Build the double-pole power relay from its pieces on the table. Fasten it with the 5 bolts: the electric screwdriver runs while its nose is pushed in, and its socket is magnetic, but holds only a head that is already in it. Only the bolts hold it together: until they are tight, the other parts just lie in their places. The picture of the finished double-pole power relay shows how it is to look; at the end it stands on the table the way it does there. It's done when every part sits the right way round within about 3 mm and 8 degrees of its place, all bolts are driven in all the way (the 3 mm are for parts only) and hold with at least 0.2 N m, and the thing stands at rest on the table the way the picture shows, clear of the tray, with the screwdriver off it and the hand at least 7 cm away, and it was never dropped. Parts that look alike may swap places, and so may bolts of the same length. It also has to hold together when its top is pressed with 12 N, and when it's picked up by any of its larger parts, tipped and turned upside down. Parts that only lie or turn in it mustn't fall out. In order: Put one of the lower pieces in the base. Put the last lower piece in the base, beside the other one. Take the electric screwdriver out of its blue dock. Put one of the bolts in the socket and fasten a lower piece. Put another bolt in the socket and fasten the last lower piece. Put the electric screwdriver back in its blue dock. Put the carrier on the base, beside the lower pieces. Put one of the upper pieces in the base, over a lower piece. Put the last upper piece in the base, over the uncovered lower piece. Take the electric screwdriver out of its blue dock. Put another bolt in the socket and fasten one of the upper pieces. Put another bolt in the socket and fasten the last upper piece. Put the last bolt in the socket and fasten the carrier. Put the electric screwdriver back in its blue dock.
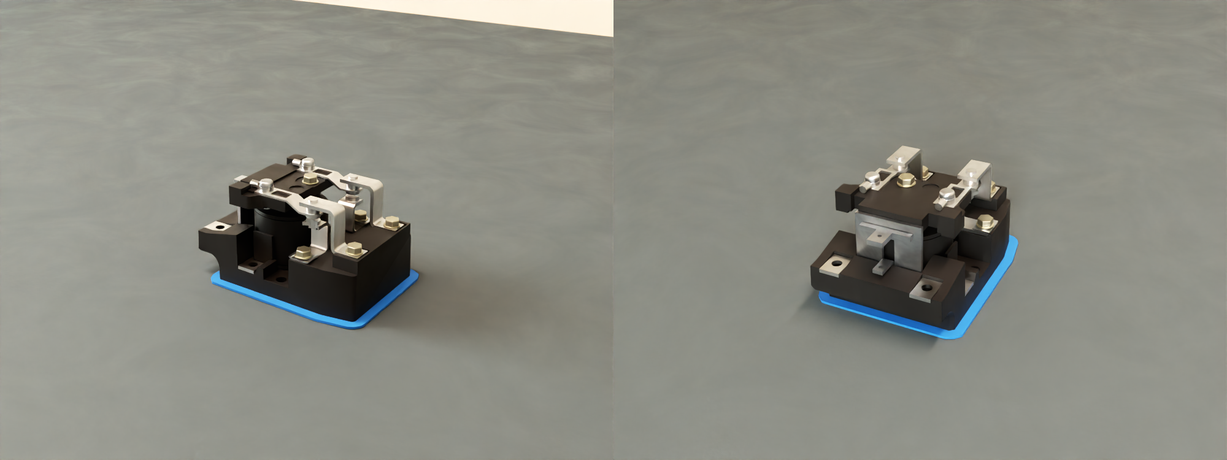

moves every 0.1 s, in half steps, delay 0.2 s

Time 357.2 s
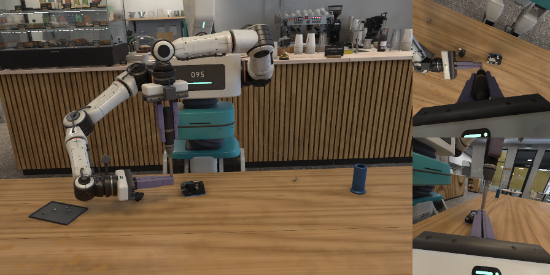C520 R469624495594510532532500405001e381588538 L467590493499600501587501548030e539520517

L500500500498500501500
hold
hold
hold
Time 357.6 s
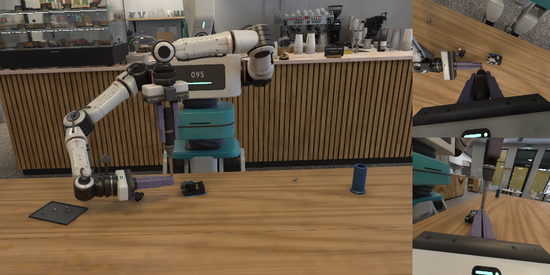C520 R469624495594510532532500405001e381588538 L468591494498600501587501548030e539520516

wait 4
L499500496
hold
L501500497
hold
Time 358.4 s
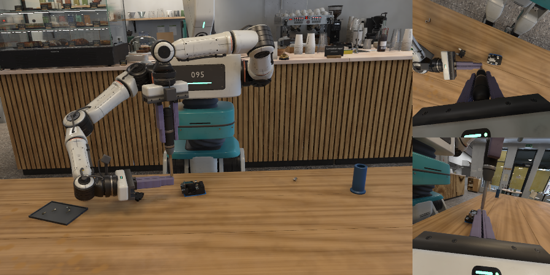C520 R469624494594510531532500405001e381588538 L467591493498600502587501548030e539520516

L503498501
hold
L499500503
hold
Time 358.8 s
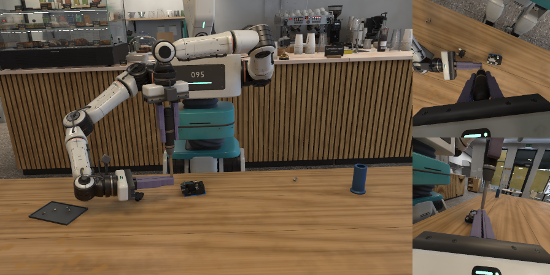C520 R469624495594510532532500405001e381588538 L468591494498600501587501549030e540520516

L496498501
L496498499
hold
L497498499
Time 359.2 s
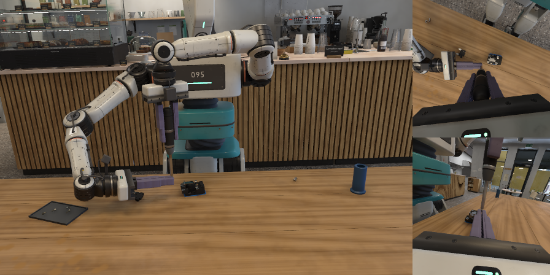C520 R469624495594510532532500405001e381588538 L467591494499600501587501549030e539520517

L499498498e501494504
L502500499
L502502499
L502504499
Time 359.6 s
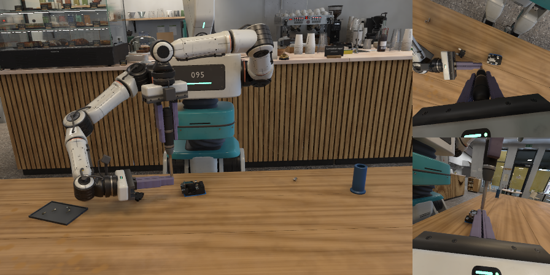C520 R469624495594510532532500405001e381588538 L467591494499600501587500548030e539520517

L500506500
L498506501
hold
L500506500
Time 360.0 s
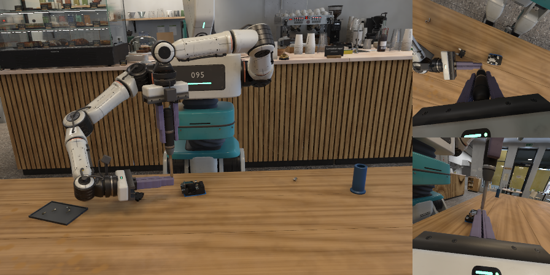C520 R469625495594510532532500405001e381588538 L467591494498600501587501549030e539520517

hold
L499508498
hold
L500508500
L500508500
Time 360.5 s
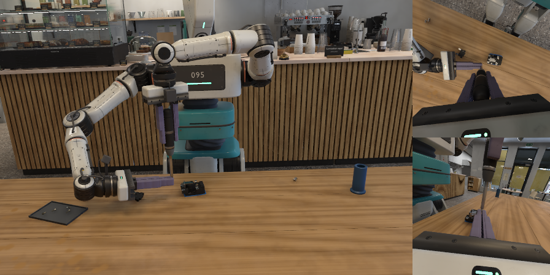C520 R469625495594510531532500405001e381588538 L467592493498600501587501549030e539520517

L500508500
hold
L500508500
hold
L500506500
L500500500
L500496500
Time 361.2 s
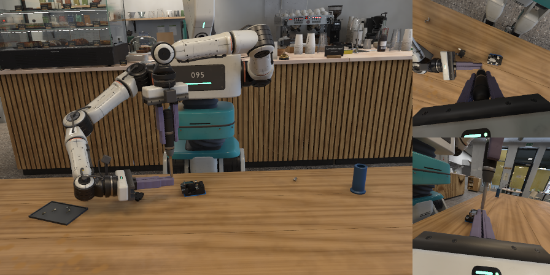C520 R469625495594511531532500405001e381588538 L467592494498600501587501549030e539520517

hold
hold
hold
hold
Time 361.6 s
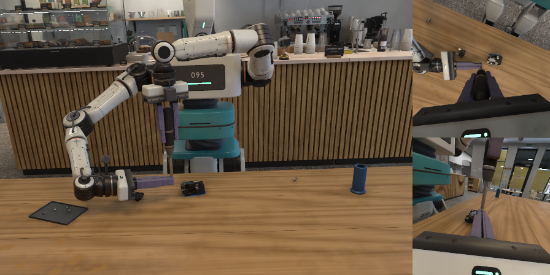C520 R469624495594510532532500405001e381588538 L467591494498600501587501549030e539520517

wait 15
L500506500
L500514500
L500516500
L500512500
hold
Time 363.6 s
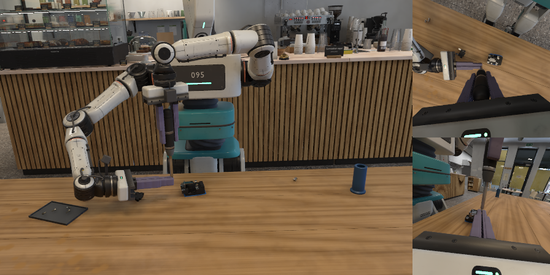C520 R469625495594511532532500405001e381588538 L467592494498600501587501548030e539520517

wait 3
L500504500
L500498500
L500494500
hold
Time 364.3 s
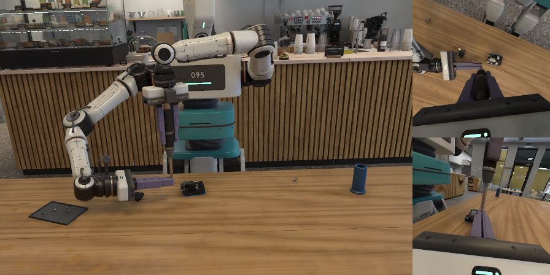C520 R469625495594511532532500405001e381588538 L467592494498600501587501549030e539520517

hold
hold
hold
hold
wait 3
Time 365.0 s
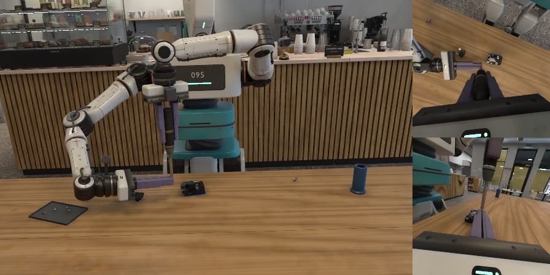C520 R469625495594510532532500405001e381588538 L467591494498600501587501549030e539520517

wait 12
L499494498
L501484497
L504480494
L506480492
hold
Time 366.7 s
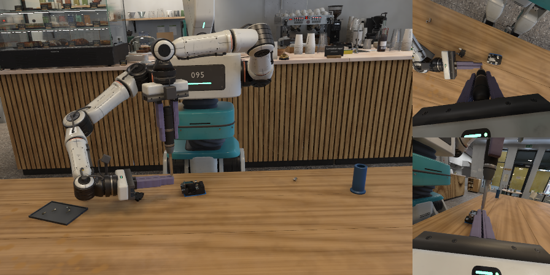C520 R469624495594509532532500405001e381588538 L468589493498600501587501549030e539520517

hold
L500498500
hold
hold
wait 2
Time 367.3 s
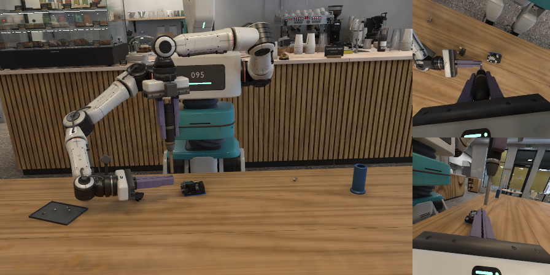C520 R469624495594510532532500405001e381588538 L468587492498600501587501549030e540519517

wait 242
R500500500500500500504
R498500501498500505500
R497500499496500512500
R497500497496500514500
R497500497496500512500
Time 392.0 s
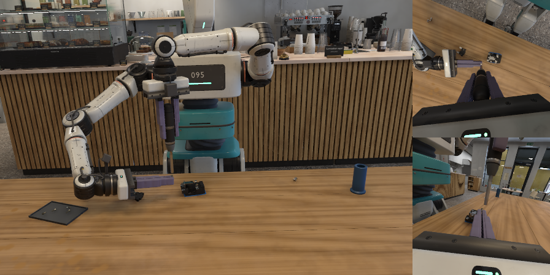C520 R469624495594513532532500405002e381588538 L468588492498600501587501549030e540519517

hold
hold
hold
hold
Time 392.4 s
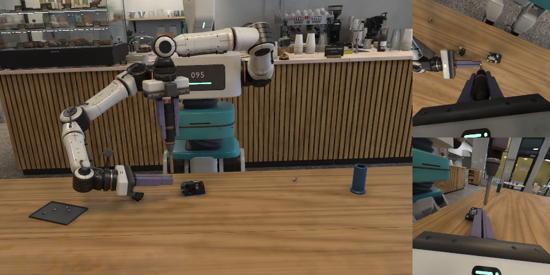C520 R468624494593520531532500405002e379584538 L468587492498600501587501549030e540519517

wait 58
L499500503
L496506506
L494510506
L496508506
L499506503
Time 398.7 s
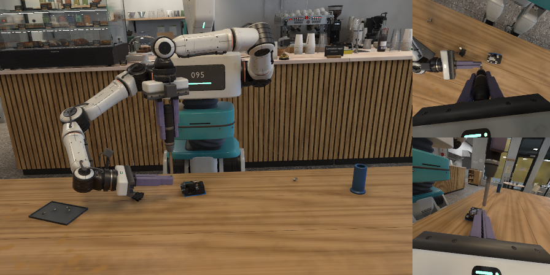C520 R468624494593520531532500405002e379584538 L468589493498600501587501549030e540519517

L500506500
hold
hold
hold
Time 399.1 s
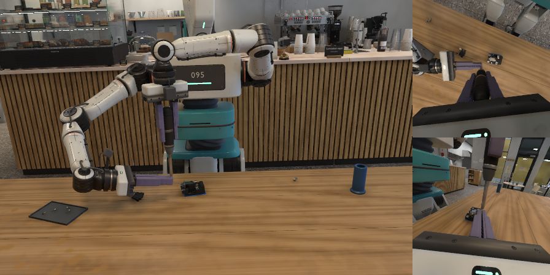C520 R468624494593520531532500405002e379584538 L467591493498600501587501549030e539520517

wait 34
L500500500
L499500498
hold
L501500497
L503498501
R501498502 L503498503
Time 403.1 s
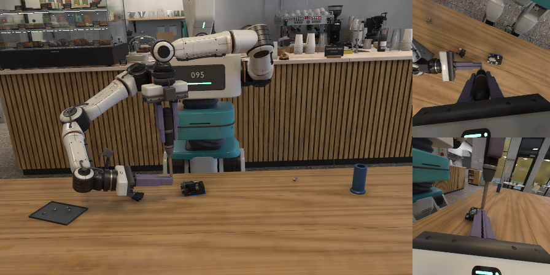C520 R468625494593520531532500405002e379584538 L467591493498600501587501548030e539520517

hold
L499500503
L496500501
hold
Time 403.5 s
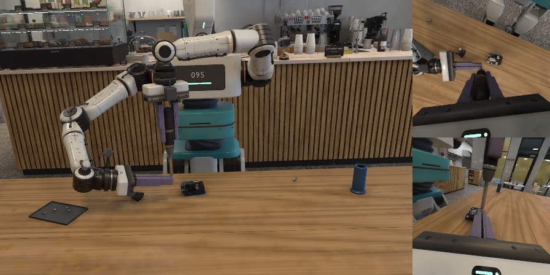C520 R468624494593520531532500405002e379584538 L468591493498600501587502549030e540520517

L496498499
L497500497
L499500496
L503500497
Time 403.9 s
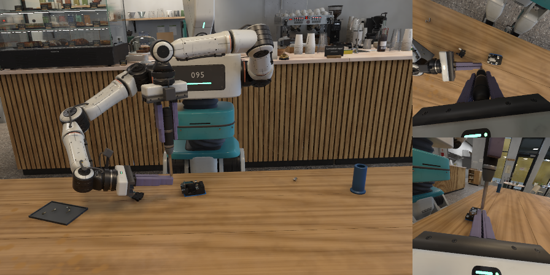C520 R468624494593520531532500405002e379584538 L467591493499600501587501548030e539520517

L504502499
L502504499
L500506500
L500506500
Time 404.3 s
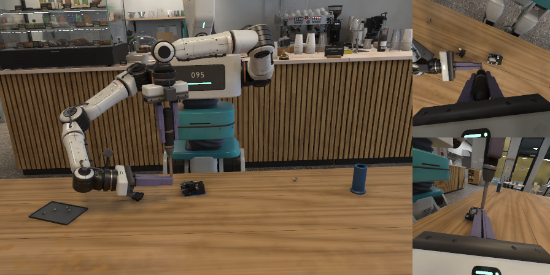C520 R468625494593520531532500405002e379584538 L467591493498600501587501549030e539520517

L500506500
L500506500
L500506500
L500506500
L500508500
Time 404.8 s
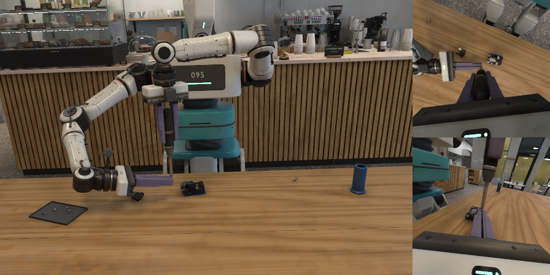C520 R468625494593520531532500405002e379584538 L467591493498600501587501549030e539521516

hold
L500508500
hold
hold
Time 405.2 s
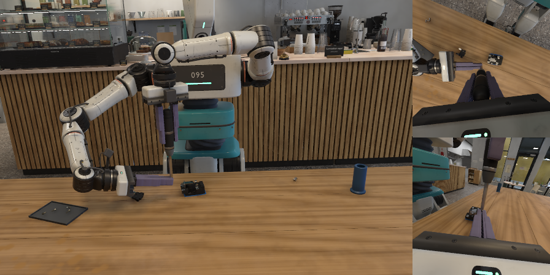C520 R468625494593521531532500405002e379584538 L467592493498600501587501549030e539521516

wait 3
L501502502
L501496502
hold
hold
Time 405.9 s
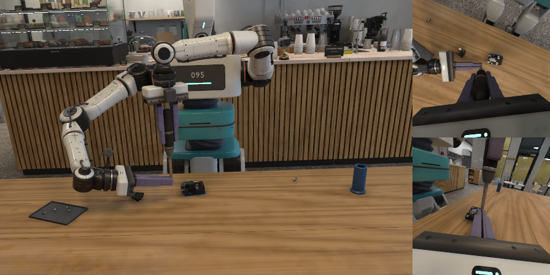C520 R468625494593521531532500405002e379584538 L467592493498600501587501549030e539521516

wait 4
L500502500
hold
hold
hold
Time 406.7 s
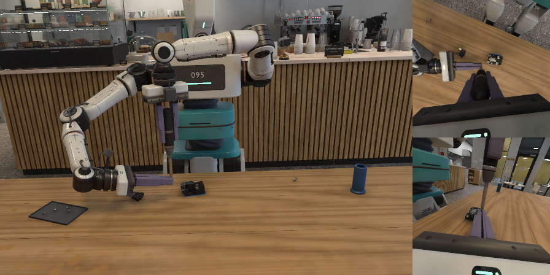C520 R468625494593520531532500405002e379584538 L467591493498600501587501549030e539520517

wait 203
L500504500
hold
L500506500
L500508500
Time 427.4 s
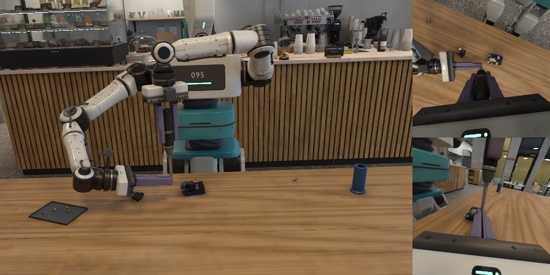C520 R468625494593520531532500405002e379584538 L467591493498600501587501549030e539520517

hold
L502506499
L499508498
hold
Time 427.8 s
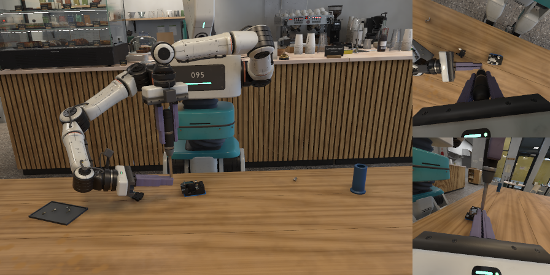C520 R468625494593521531532500405002e379584538 L467592493498600501587501549030e539521516

hold
hold
hold
hold
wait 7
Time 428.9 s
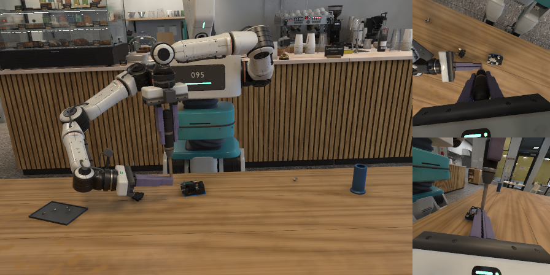C520 R468625494593521531532500405002e379584538 L467592493498600501587501549030e539521516

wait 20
L500508500
hold
L502508499
L502508499
hold
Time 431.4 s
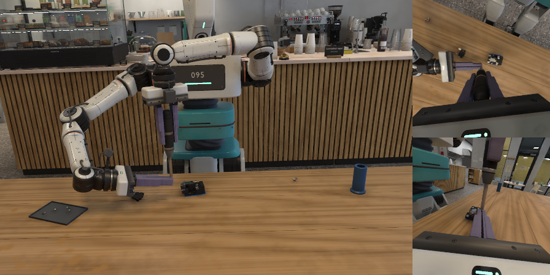C520 R468625494593521531532500405002e379584538 L467593493498600501587501549030e539521516

R500496500499500498504
L497506499
hold
hold
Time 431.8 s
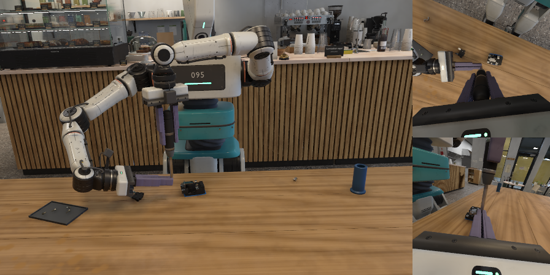C520 R468625494593521531531499405002e379584538 L467593493499600501587501549030e539521516

hold
hold
hold
hold
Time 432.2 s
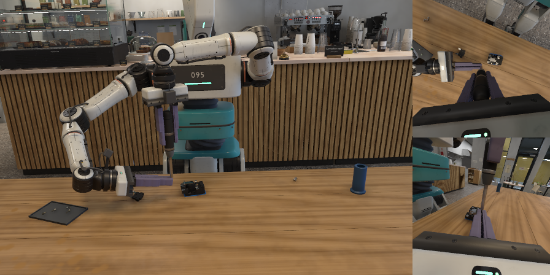C520 R468625494593520531531499405002e379584538 L467593493499600501587501549030e539521516

hold
hold
hold
hold
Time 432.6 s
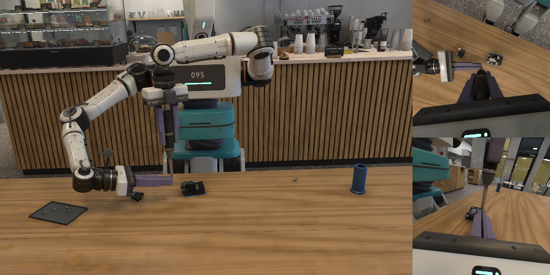C520 R468625494593520530531499405002e379584538 L467593493499600502587500549030e539521516

hold
hold
hold
hold
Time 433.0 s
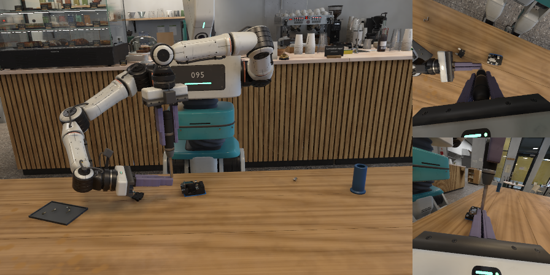C520 R468625494593521531531499405002e379584538 L467593493499600501587500549030e539521516

R503496501501500497500
hold
hold
R501494502
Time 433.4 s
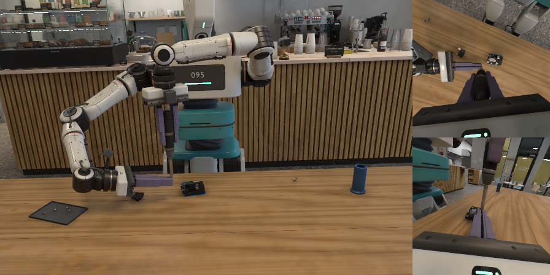C520 R468625494593520531531500405003e379585538 L467593493499600501587500549030e539521516

hold
hold
hold
hold
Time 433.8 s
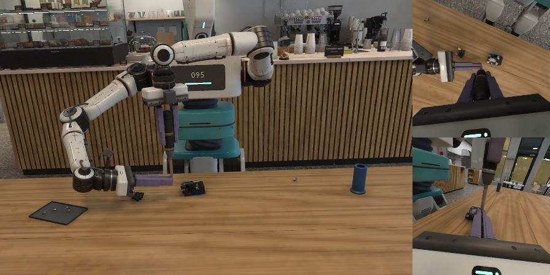C520 R468625494593521531531500405002e378584538 L467593493499600501587500549030e539521516

hold
hold
hold
hold
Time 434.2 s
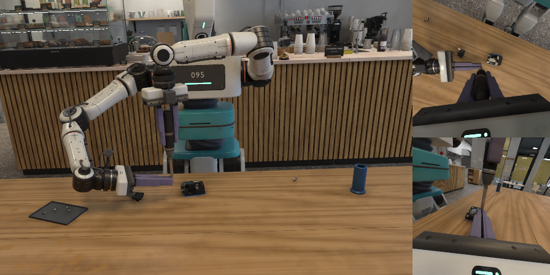C520 R468625494593520530531500405003e378584538 L467593493499600502587500549030e539521516

hold
hold
hold
hold
